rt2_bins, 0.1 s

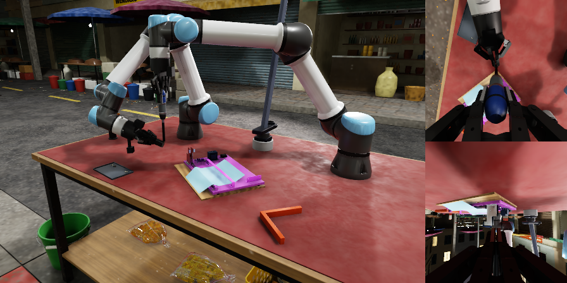R 459 -255 102, -46 80 -39, -87 -50 0, 2. L 447 -233 292, 1 -1 -100, -94 -35 0, 29. Camera 1262 600 482, -77 -55 -31, -58 81 0

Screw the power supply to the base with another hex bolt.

0 128 128 128 128 128 128 251 128 128 128 128 128 128 255
